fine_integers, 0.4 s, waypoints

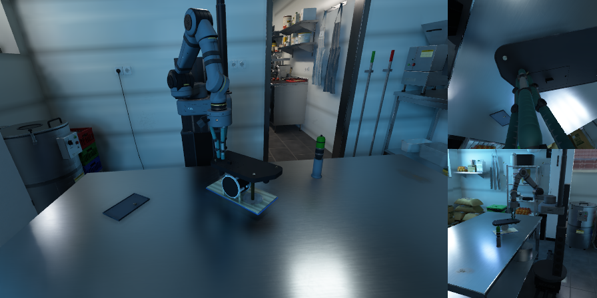R 446 124 144, 0 0 -100, 23 97 0, 12. Base. Camera 1293 115 512, -93 2 -37, 4 100 -5
44602,12375,14444,-3652,-31171,-40,1169,0,0,0

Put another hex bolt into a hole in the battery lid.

44578,12354,15297,-3148,-31579,482,725,-2,64,1
